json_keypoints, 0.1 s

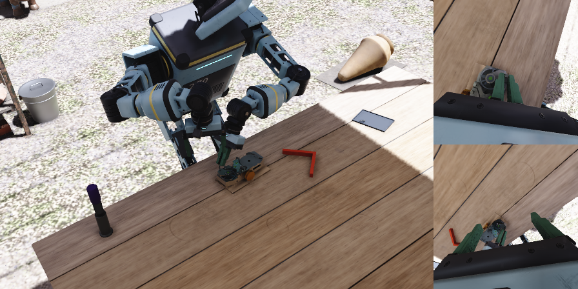R 556 -302 268, 0 0 -100, -51 -86 0, 104. L 449 -184 84, 9 -53 -84, -99 -17 -1, 8. Base. Camera 1668 -924 1288, -68 40 -62, 57 82 -8
{"right": {"points": [556.6, -301.5, 387.6, 587.4, -248.3, 267.4, 524.7, -354.9, 267.7]}, "left": {"points": [437.5, -120.6, 185.1, 434.8, -186.4, 83.8, 462.6, -181.8, 84.0]}, "base": [0.0, 0.0, 0.000]}

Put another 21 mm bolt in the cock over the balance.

{"right": {"points": [556.6, -301.4, 387.3, 587.4, -248.2, 267.1, 524.7, -354.8, 267.6]}, "left": {"points": [436.4, -120.2, 181.1, 437.9, -185.4, 79.8, 457.6, -182.1, 80.0]}}
